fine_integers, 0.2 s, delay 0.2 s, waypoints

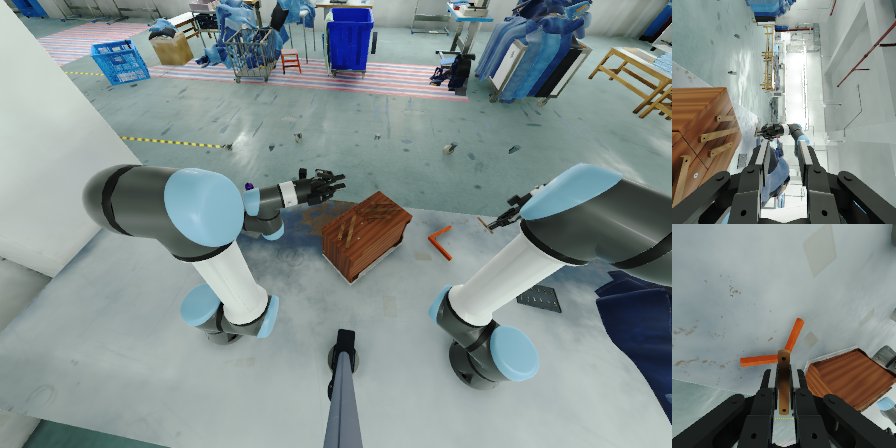R 510 -516 170, -16 54 -83, -75 48 45, 11. L 462 83 348, 49 -87 -5, 1 -5 100, 30. Camera -87 11 856, 60 9 -80, 15 -99 0
51036,-51568,16964,-12834,26101,8835,1129,46228,8317,34793,15873,4025,4114,3025

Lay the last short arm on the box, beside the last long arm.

50638,-38415,21817,-12284,24647,13456,26,46555,7037,34618,15454,3415,3445,3024
